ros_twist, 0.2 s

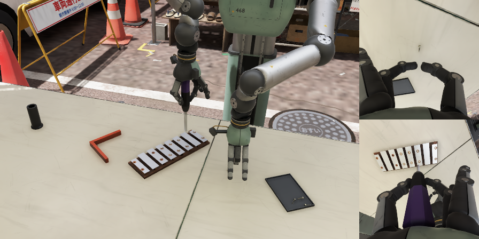R 529 -171 222, -1 0 -100, -78 62 1, 21, tips 0 -22 144, 23 87 142, 0 17 145, -23 78 145. L 601 25 57, 0 -1 -100, -98 -21 0, 6, tips 0 13 128, 23 -103 129, 0 -11 131, -23 -102 130. Base. Camera 1503 80 808, -80 -23 -56, -28 96 1

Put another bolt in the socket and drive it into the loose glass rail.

right_twist: {linear: {x: -0.039, y: -0.131, z: -0.010}, angular: {x: 0.02, y: -0.01, z: 0.31}}
right_gripper: {position: 0.007}
right_thumb: {thumb_x: 0.000, thumb_y: 0.000, thumb_z: 0.000}
right_index: {index_x: 0.000, index_y: 0.000, index_z: 0.000}
right_middle: {middle_x: 0.000, middle_y: 0.000, middle_z: 0.000}
right_ring: {ring_x: 0.000, ring_y: 0.000, ring_z: 0.000}
left_twist: {linear: {x: 0.001, y: 0.001, z: -0.002}, angular: {x: 0.00, y: 0.00, z: 0.00}}
left_gripper: {position: 0.006}
left_thumb: {thumb_x: 0.000, thumb_y: 0.000, thumb_z: 0.000}
left_index: {index_x: 0.000, index_y: 0.000, index_z: 0.000}
left_middle: {middle_x: 0.000, middle_y: 0.000, middle_z: 0.000}
left_ring: {ring_x: 0.000, ring_y: 0.000, ring_z: 0.000}
cmd_vel: {linear: {x: 0.000, y: 0.000}, angular: {z: 0.00}}
